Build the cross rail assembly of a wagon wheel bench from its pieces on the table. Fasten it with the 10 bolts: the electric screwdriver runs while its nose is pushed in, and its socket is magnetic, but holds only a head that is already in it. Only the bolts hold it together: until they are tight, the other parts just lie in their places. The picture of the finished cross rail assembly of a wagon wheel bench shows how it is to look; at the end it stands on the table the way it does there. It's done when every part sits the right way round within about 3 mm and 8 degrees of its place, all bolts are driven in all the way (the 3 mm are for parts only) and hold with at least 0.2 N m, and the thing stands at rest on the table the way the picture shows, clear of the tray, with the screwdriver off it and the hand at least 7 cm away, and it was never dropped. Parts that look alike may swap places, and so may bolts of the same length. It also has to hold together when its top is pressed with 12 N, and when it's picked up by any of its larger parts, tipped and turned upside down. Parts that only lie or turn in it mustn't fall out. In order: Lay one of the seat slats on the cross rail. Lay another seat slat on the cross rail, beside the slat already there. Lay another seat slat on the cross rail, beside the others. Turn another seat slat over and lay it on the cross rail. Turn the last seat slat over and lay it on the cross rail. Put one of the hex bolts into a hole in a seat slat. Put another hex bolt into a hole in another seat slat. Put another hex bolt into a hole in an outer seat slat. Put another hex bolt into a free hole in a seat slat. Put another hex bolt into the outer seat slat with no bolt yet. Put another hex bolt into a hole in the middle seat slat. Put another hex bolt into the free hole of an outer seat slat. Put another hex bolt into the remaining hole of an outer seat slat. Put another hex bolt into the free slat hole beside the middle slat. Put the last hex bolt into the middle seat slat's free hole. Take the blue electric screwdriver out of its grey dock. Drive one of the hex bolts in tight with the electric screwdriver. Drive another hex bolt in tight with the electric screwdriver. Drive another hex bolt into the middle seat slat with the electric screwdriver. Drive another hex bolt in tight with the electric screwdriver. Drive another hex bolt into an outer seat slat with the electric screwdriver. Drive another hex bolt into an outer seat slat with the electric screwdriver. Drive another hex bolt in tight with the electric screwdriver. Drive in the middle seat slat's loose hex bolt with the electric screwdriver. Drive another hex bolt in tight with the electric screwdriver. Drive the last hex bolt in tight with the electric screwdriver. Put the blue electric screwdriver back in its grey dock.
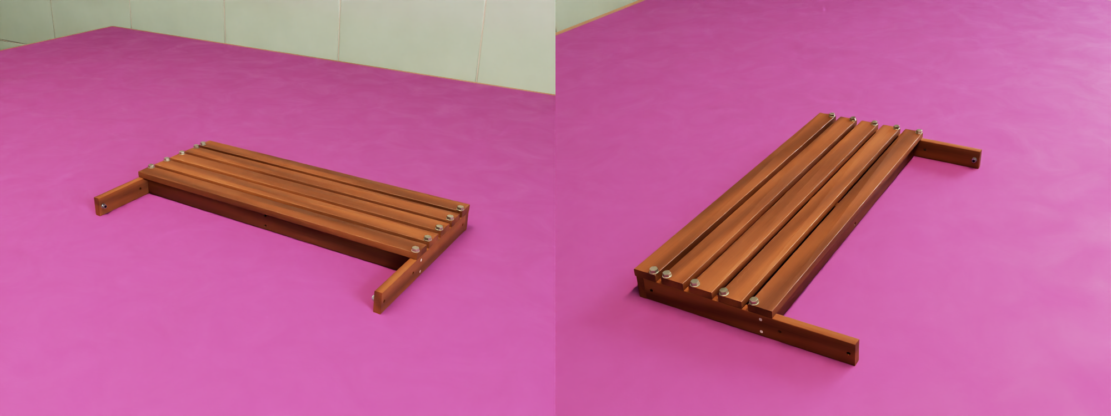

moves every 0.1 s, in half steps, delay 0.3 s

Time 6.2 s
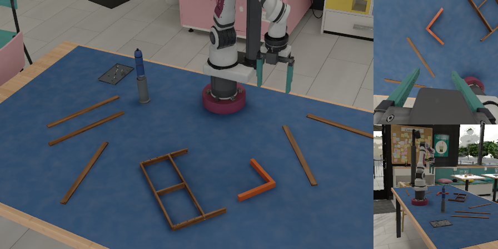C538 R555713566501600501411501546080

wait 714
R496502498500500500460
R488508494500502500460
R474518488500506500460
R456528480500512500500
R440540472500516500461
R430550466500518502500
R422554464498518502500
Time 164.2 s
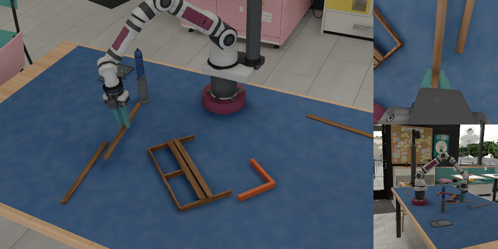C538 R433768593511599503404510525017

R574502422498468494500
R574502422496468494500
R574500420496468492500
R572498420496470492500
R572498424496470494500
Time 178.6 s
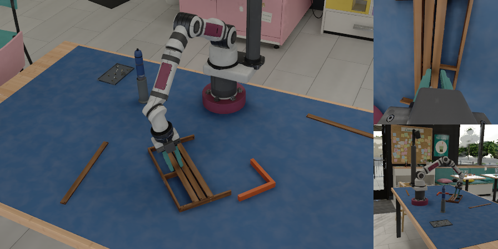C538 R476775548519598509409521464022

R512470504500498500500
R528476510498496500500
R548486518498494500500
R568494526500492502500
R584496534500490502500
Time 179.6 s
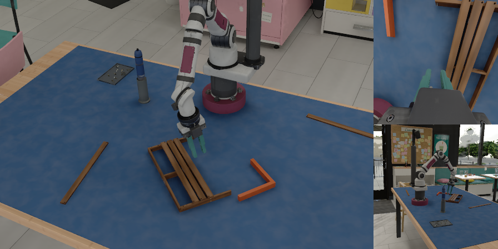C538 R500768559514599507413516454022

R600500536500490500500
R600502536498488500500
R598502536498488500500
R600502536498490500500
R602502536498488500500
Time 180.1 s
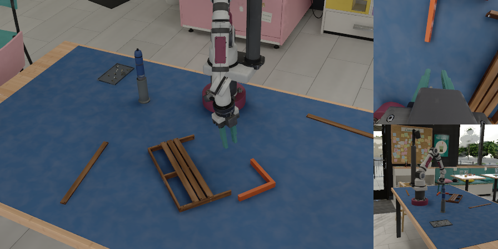C538 R529768570510599506418512444026

R602504534500488500500
R600504532500490500500
R602504532498490500500
R602504532498488500500
R602504530498488498500
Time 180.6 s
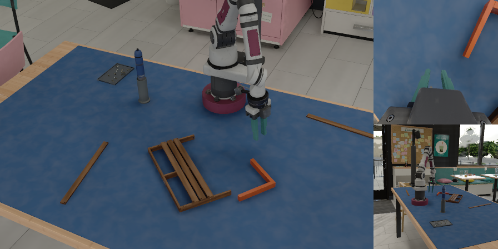C538 R552769578507600506423509437026

R604504528500488498500
R604504526500488500500
R604504526498490500500
R604506526498490500500
R602506524498488500500
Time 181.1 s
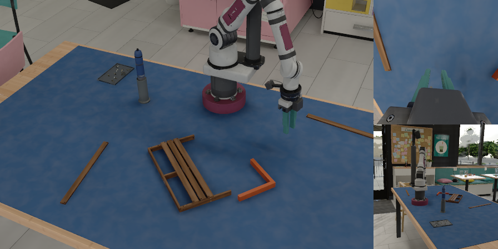C538 R582770587503600504431505428026

R604506524498488500500
R604506524498490500500
R602508524500490500500
R600510522500488498500
R586514518498490498500
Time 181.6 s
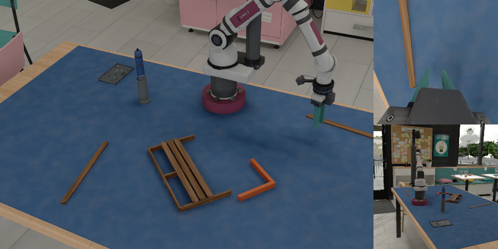C538 R606772593500600502437502422026

R564522514498494500500
R540526510500496498500
R522522504
R508514500
hold
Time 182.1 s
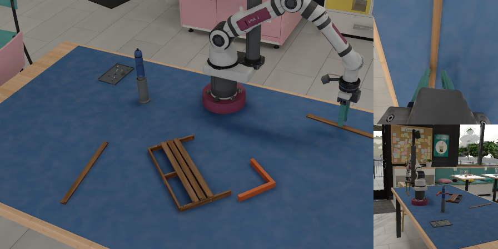C538 R625777598499600501444500417026

hold
hold
R502500500
hold
R500500500
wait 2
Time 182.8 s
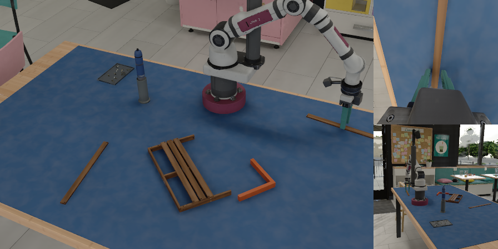C538 R626778598500600501444501417026

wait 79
R500504500500500502500
R500508500
R500508500
R500508500500500500473
R500506500
hold
hold
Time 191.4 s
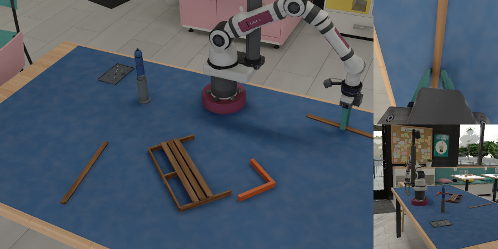C538 R625780598499600501444501417026

hold
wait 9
R500492500
R500484500
R492480498
R480482494
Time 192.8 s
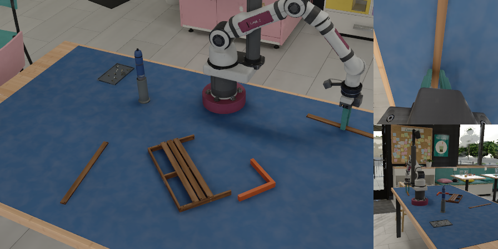C538 R625779598499600501444501417017

R460490490
R440496486
R422500480
R410502478
R412504480
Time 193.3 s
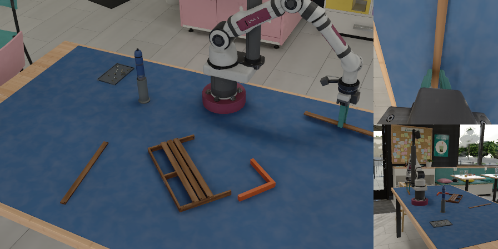C538 R617776596500600501443501418017

R424506482
R446508486
R466512492
R484510496
hold
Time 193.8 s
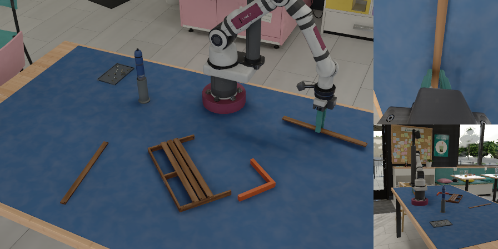C538 R599777591500600501443501418017

hold
hold
hold
hold
hold
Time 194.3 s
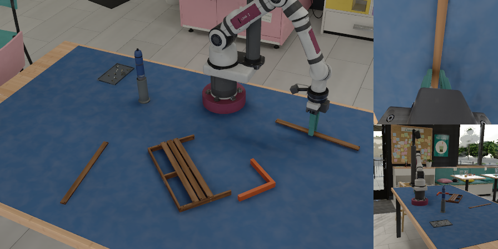C538 R595778590499600501443500418017

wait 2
R500502500
R500506500
R500508500
R500506500
R500504500
R500502500500500500514
R500500500500500500509
hold
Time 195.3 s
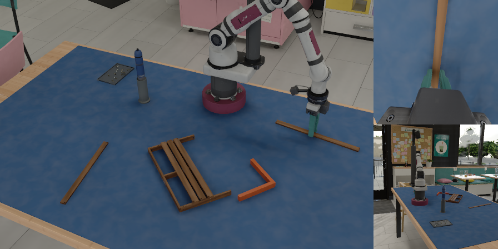C538 R596780590499600501443500418017

hold
hold
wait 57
R500494500
R502486500
R512486494
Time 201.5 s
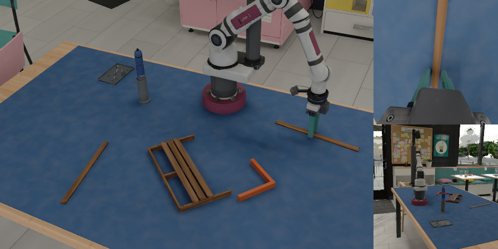C538 R596780590499600501443500418026

R524490484
R540494470
R558494458
R572494448
R582492442
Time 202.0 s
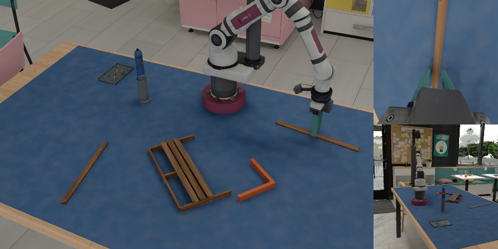C538 R601777587499600501443500418026

R584492440
R580494444
R566500454
R550508464
R532514476
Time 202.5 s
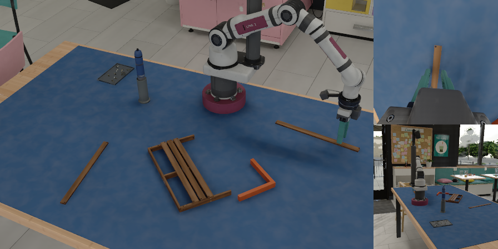C538 R623775572498600502443501418026

R516516488
R506512496498500498500
hold
hold
hold
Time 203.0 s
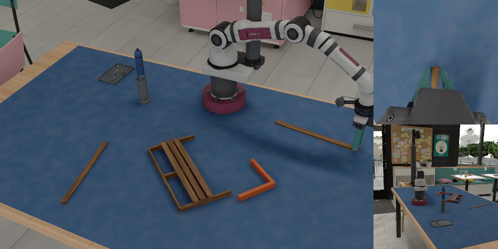C538 R628778568499600501444500417026

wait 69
R500502500
R500506500
R500510500
R500512500
R500510500500500500473
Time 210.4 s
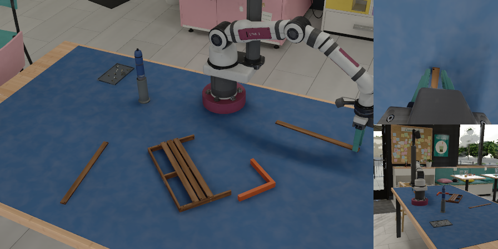C538 R628778568499600501444500417026

R502506500
hold
R500500500
hold
hold
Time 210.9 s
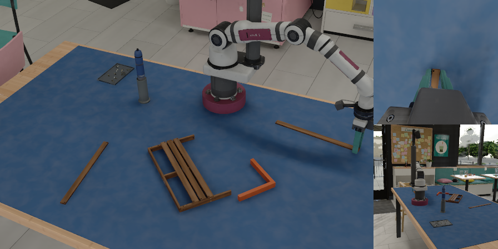C538 R629781568499600501444500417018

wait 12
R498496498498504498500
R496488494498508496500
R490468486494518492500
R480448476490532488500
R472430464484544486500
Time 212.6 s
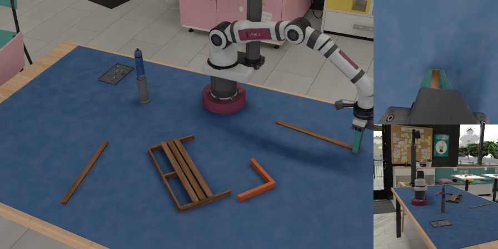C538 R628779567502600500440501420018

R468416456480552484500
R464410452476554484500
R458408450472556486500
R454406448468556488500
R454404448466554492500
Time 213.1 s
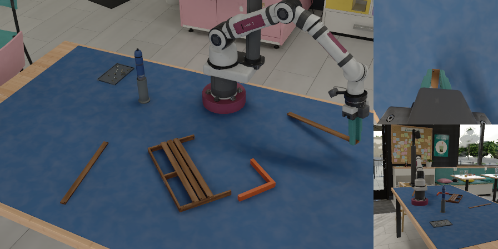C538 R620759556513597479412501453018

R452406446464554496500
R448408446462554498500
R444408444460552500500
R440410442458552506500
R434412442456552510500
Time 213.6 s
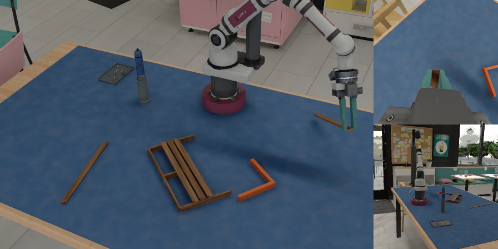C538 R607734542501584446400501500018

R428414442454550514500
R422420444452546518500
R418426446452544522500
R410436446452540526500
R404448448452536532500
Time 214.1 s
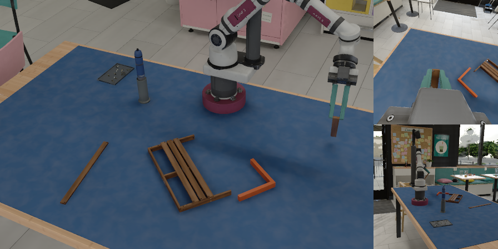C538 R591714528469560426408500538018

R400464452452530534500
R398480456454524536500
R406496464458516534500
R418508472464510532500
R438514482476506524500
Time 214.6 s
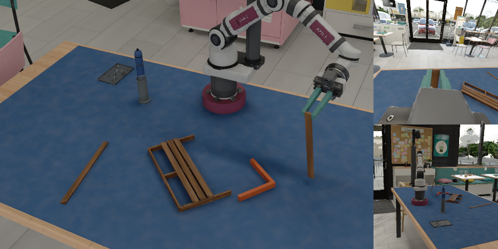C538 R565702514437515424423500564018

R460514488484504514500
R484510498492502508500
R504508510
R524508528
R540510544
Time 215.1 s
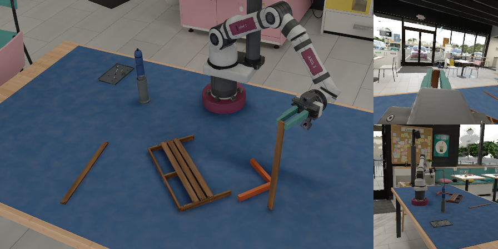C538 R551705509433488427426500568018

R554514556
R564520566
R568528572504502494500
R568534572512502488500
R568544572522500478500
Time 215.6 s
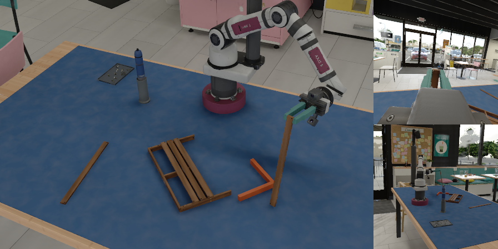C538 R562708522433487427426499567018

R568554572532500466500
R562560566542500460500
R558562560548500454500
R552564556552500452500
R548564550552500450500
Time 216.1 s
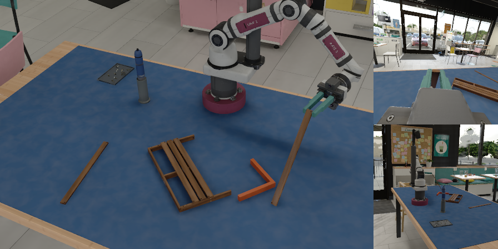C538 R581722542434523428426499568018

R544566546552500450500
R542568542554500450500
R538572538554500450500
R536576538552500450500
R536582538552500450500
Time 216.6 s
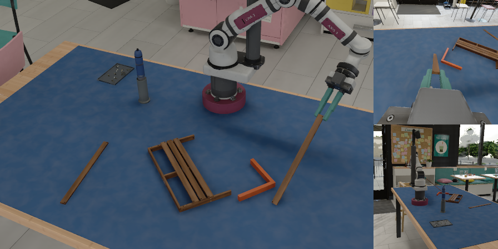C538 R592737554452571449426499568018

R536590536552500450500
R532596530546500454500
R526600524538502462500
R520596518526502472500
R514586512512500484500
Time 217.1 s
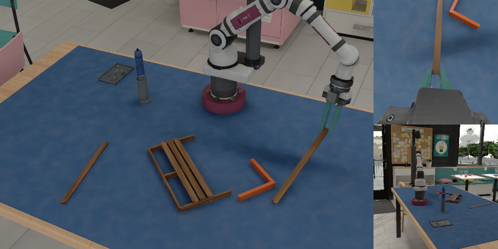C538 R601762564491599491426499568018

R508566506504500492500
R504542504502500496514
R502522502502500498509
hold
R500502498
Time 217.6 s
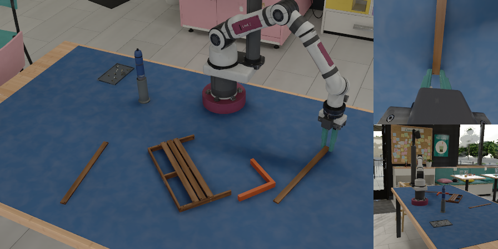C538 R604780567500600501427500568020

hold
hold
hold
hold
hold
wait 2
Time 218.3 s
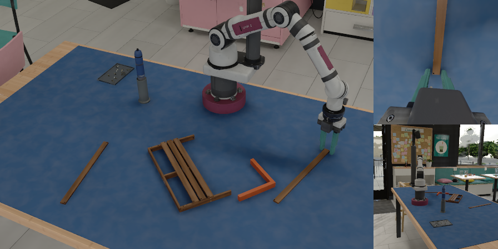C538 R604780567501600501427500568027

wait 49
R500498500
R500492500
R500484500
R492484492
R482488480
R468492466
R456492452498498500500
R446492442
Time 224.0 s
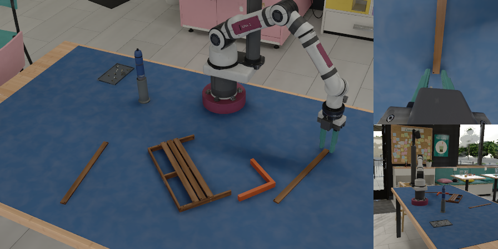C538 R601777564501600501427500568027

R438492436
R438492436
R442496440
R456506454500498502500
R470512468
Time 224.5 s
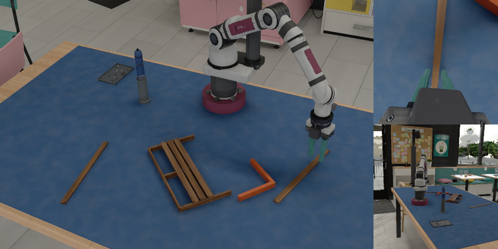C538 R588775550502600500426501567027

R484514482
R494512492498500500500
R500508498
hold
hold
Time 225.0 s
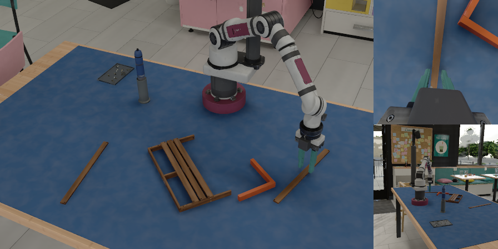C538 R581778542501600500425501566027

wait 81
R498502500
R498506498
R498510498
R500510498500500500473
R500506498
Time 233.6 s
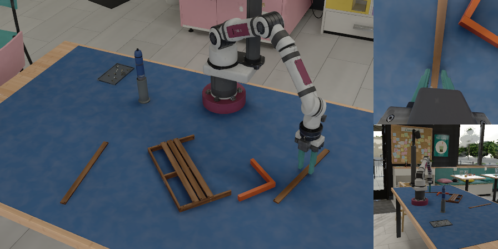C538 R581778542501600500425501566027

hold
hold
hold
hold
hold
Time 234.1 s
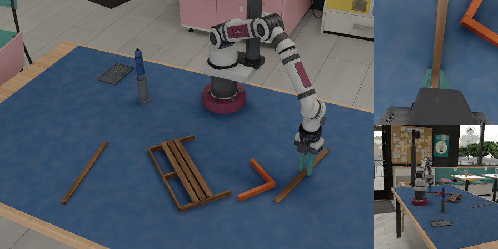C538 R580780542501600500425501566017

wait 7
R500492500
R500482500
R498464500
R496450502500502500500
R482450500502510500500
R462464500504520500500
R436478500506534500500
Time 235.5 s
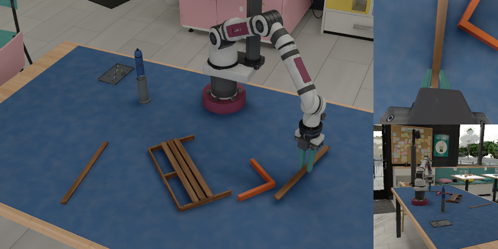C538 R580772542502600500426501567017

R414486502506546500500
R402490500506552500500
R396494500508554500500
R394496500508556502500
R394496500508556502500
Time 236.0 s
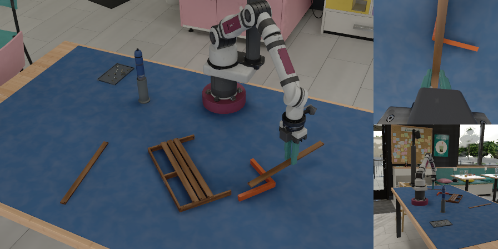C538 R562767541504600503452499588017

R394496500508558502500
R394498498508558500500
R396498498508556500500
R396500500508556502500
R394502500506556502500
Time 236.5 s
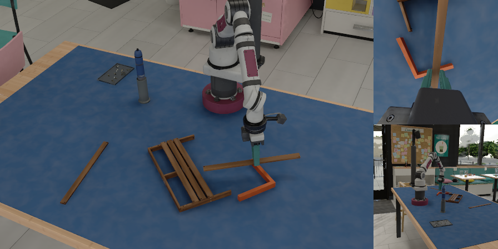C538 R531766540508599508507491599017

R394502500506558502500
R394502498508556500500
R394502498508556500500
R394504498506556502500
R394506500506558502500
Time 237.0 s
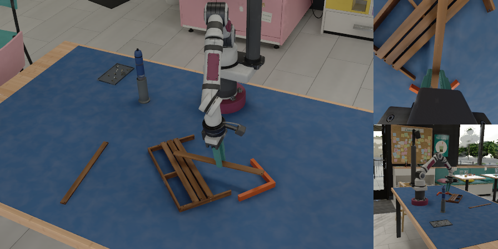C538 R504766540514598510555484582017

R398508500506554502500
R406510498506550502500
R424518498506540502500
R448526498504528500500
R470528498500516500500
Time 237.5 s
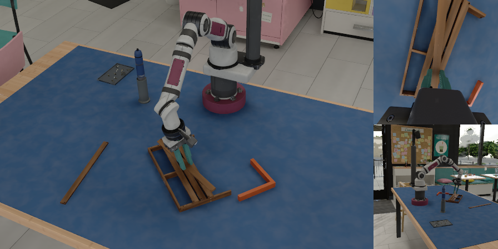C538 R480767540518598508585480549017

R486524498
R498514500500502502500
hold
hold
hold
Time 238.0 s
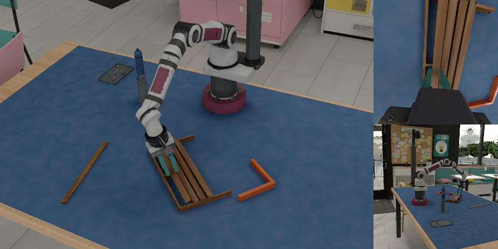C538 R472773539519598507591480536017

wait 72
R500504500498498504500
R500508500496498506500
R500508498498498506500
R500508500
R500508500
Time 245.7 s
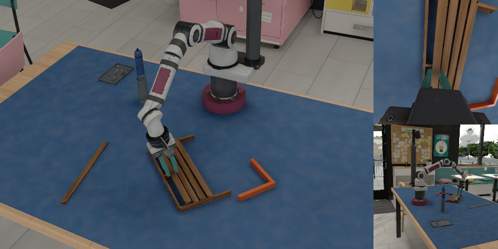C538 R472774539517598506591482537017

hold
hold
R500500500498500500514
R500500500500500500505
hold
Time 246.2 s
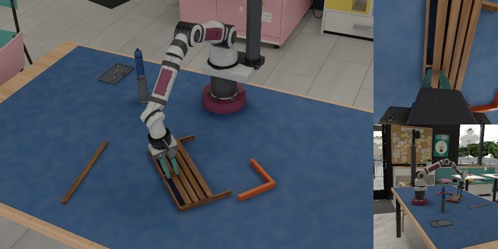C538 R472775539515599506591484538017

R500500500500500500500
hold
hold
hold
hold
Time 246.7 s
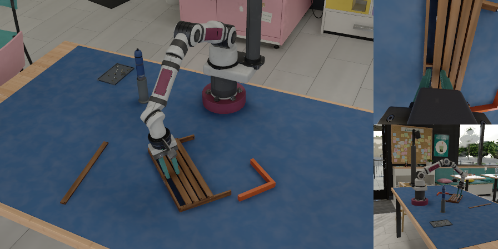C538 R472775539515599505591484538022

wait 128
R500492500
R500480500
R496474504500502500500
R490472510500504500500
R474482522500508502500
R458496534500514504500
R442504548500520504500
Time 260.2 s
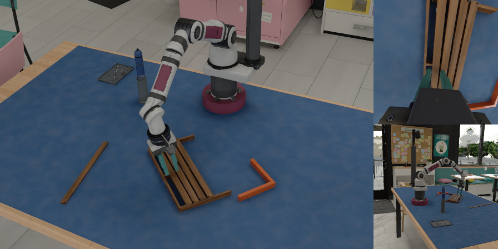C538 R471770540515599505592484537022

R428506556500524506504
R420506562502526506500
R418506566502526508500
R420506566502526508500
R418506566500526508500
